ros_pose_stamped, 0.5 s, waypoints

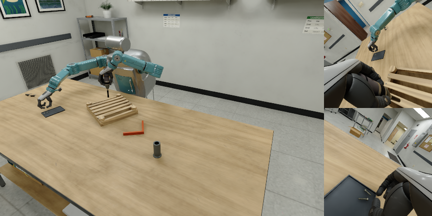R 797 -280 28, 19 11 -97, 95 -28 15, 1, tips 17 35 106, 18 59 108, 7 43 74. L 550 171 232, 0 0 -100, -50 86 0, 25, tips 19 -27 124, 23 -66 124, 6 -68 123. Base. Camera 1487 1180 761, -75 -45 -49, -50 87 -2
right_pose: {position: {x: 0.7972, y: -0.2801, z: 0.0275}, orientation: {x: 0.793, y: 0.599, z: 0.111, w: 0.014}}
right_gripper: {position: 0.0012}
right_thumb: {thumb_x: 0.0175, thumb_y: 0.0349, thumb_z: 0.1063}
right_index: {index_x: 0.0182, index_y: 0.0589, index_z: 0.1080}
right_middle: {middle_x: 0.0066, middle_y: 0.0434, middle_z: 0.0741}
left_pose: {position: {x: 0.5499, y: 0.1706, z: 0.2318}, orientation: {x: 0.261, y: -0.965, z: -0.002, w: 0.000}}
left_gripper: {position: 0.0251}
left_thumb: {thumb_x: 0.0186, thumb_y: -0.0267, thumb_z: 0.1239}
left_index: {index_x: 0.0232, index_y: -0.0658, index_z: 0.1237}
left_middle: {middle_x: 0.0056, middle_y: -0.0678, middle_z: 0.1234}
base: {forward: 0.0000, left: 0.0000, turn_left: 0.000}

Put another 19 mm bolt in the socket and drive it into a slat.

right_pose: {position: {x: 0.7996, y: -0.2715, z: 0.0223}, orientation: {x: 0.769, y: 0.630, z: 0.111, w: 0.009}}
right_gripper: {position: 0.0011}
right_thumb: {thumb_x: 0.0175, thumb_y: 0.0348, thumb_z: 0.1065}
right_index: {index_x: 0.0179, index_y: 0.0589, index_z: 0.1079}
right_middle: {middle_x: 0.0066, middle_y: 0.0433, middle_z: 0.0734}
left_pose: {position: {x: 0.5497, y: 0.1705, z: 0.2329}, orientation: {x: 0.261, y: -0.965, z: -0.002, w: 0.000}}
left_gripper: {position: 0.0101}
left_thumb: {thumb_x: 0.0182, thumb_y: -0.0587, thumb_z: 0.1109}
left_index: {index_x: 0.0217, index_y: -0.0525, index_z: 0.1193}
left_middle: {middle_x: 0.0055, middle_y: -0.0532, middle_z: 0.1173}
base: {forward: -0.0002, left: 0.0000, turn_left: 0.000}
